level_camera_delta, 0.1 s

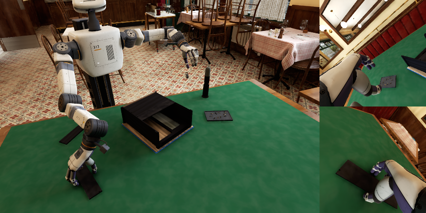R -340 664 492, 0 100 0, -76 0 -64, 63, tips 15 8 124, 24 86 125, 6 86 125, -10 40 66, -21 39 60. L 170 418 1068, 21 87 -45, -36 50 79, 57, tips 15 -10 124, 24 -83 126, 6 -83 126, -10 -40 66, -21 -40 59. Base. Camera 1441, -2 55 83, 100 4 0

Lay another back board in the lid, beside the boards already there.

R500506501500500500501t500500500i500500500m500500501r500500501l500500499 L500500500500500500501t500500500i500500500m500500500r500499500l500500499 B500500500
